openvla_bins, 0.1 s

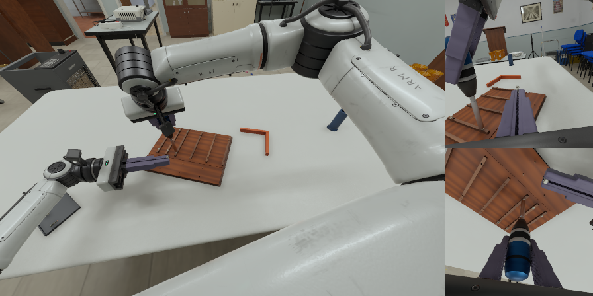R -189 -82 495, -20 16 97, -92 30 -24, 37. L -181 40 472, 96 -12 26, 26 74 -62, 2. Base. Head -20 50. Camera 491, 0 -64 -77

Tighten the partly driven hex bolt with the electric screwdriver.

129 129 129 128 128 128 55 128 128 128 128 128 128 0 128 128 128 128 128
